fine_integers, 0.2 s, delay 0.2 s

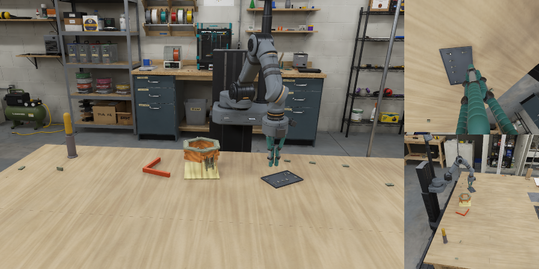R 502 178 68, -8 4 -100, -30 -95 -2, 13. Base. Camera 1677 -6 595, -94 -9 -33, -10 100 0
50238,17819,6770,-30721,4696,1356,1267,0,0,0

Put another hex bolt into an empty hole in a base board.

48728,20932,4251,-32109,1015,2343,1267,0,5,0
